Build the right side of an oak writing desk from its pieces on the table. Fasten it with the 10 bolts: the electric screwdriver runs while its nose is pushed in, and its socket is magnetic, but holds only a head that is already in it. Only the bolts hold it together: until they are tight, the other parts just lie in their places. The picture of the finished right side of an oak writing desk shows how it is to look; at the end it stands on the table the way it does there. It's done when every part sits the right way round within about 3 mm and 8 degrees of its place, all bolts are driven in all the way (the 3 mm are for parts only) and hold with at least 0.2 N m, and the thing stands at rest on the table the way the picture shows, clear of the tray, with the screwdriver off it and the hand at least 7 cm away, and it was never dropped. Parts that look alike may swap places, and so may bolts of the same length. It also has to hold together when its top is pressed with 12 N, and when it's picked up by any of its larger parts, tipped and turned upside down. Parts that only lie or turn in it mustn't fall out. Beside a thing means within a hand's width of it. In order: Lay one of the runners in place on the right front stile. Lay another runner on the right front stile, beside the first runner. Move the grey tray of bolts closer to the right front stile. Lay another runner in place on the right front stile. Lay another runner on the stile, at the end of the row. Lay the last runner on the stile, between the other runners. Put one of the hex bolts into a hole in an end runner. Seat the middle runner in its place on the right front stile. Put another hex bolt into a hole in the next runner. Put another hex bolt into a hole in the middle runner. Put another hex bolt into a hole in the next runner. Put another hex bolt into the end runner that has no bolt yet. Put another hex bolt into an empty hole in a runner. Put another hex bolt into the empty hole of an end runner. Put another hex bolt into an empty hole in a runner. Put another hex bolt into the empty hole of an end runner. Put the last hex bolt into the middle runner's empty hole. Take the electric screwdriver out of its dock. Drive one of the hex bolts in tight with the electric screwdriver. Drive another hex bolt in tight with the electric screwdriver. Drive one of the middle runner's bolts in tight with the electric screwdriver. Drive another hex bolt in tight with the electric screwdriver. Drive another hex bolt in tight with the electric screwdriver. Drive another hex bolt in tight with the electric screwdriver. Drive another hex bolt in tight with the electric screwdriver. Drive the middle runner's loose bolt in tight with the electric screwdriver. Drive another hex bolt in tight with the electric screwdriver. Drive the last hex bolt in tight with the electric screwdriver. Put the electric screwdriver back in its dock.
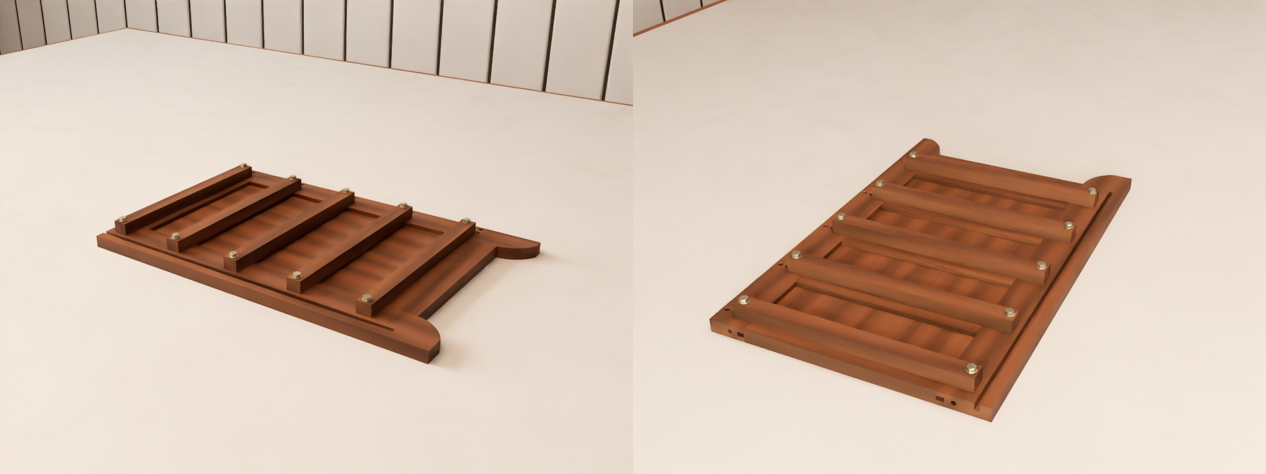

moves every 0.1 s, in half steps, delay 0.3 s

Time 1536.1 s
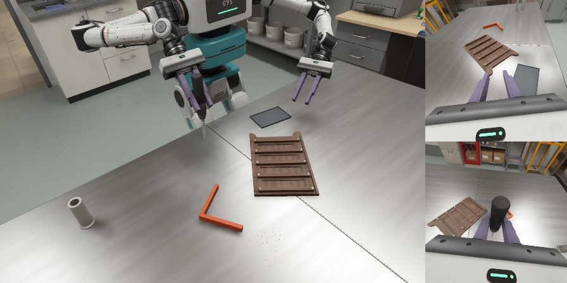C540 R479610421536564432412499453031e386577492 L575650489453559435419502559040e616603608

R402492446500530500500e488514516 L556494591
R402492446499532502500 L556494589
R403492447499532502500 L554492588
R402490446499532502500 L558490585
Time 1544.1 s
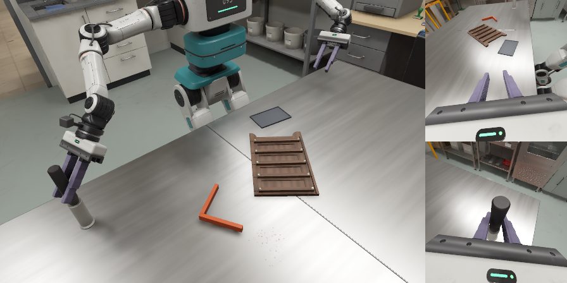C540 R387641371458564436416499554031e396576482 L606646538452559435420501560040e611585648

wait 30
R497506501502502501531
hold
hold
hold
R498502499
L500500500
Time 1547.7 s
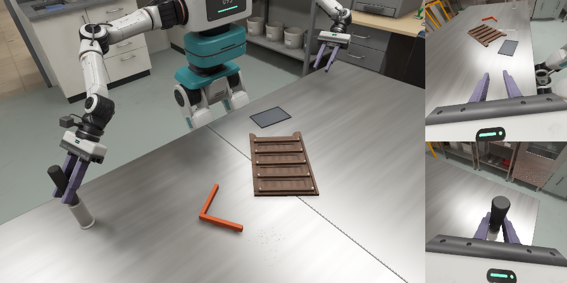C540 R387642371458565437416498554043e396576482 L606646538452559435420501560040e611585648

R502498504
R513496517
R524490534
R529484544
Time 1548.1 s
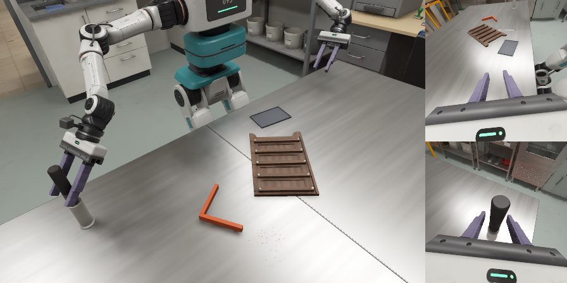C540 R387642371458565437416498554062e396576482 L606646538453559435420501560040e611585648

R531484545
R529488541
R523490535
R516492527500500500500
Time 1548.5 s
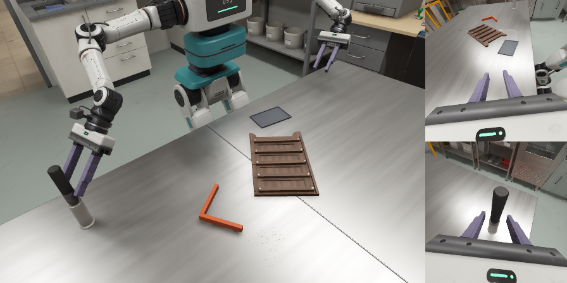C540 R392639379458565436416498554062e391576486 L606646538452559435420501560040e611585648

R512494519
R505498510
hold
hold
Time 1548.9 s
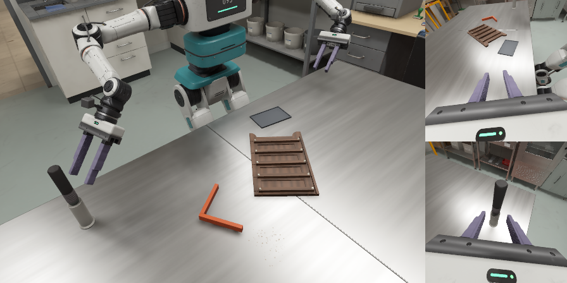C540 R397637386458564436416498554062e387577491 L606646538452559435420501560040e611585648

hold
hold
hold
hold
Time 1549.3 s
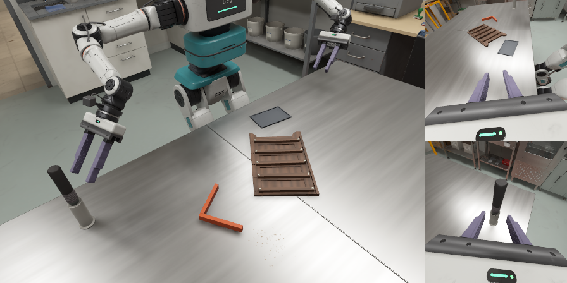C540 R397637387458564436416498554062e387577491 L606646538452559435420501560040e611585648

hold
hold
hold
hold
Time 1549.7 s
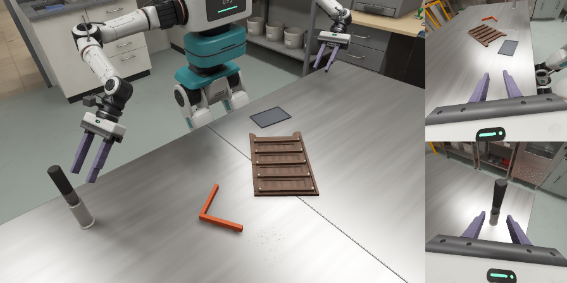C540 R397637387458565436416498554062e387577491 L606646538453559435420501560040e611585648

done
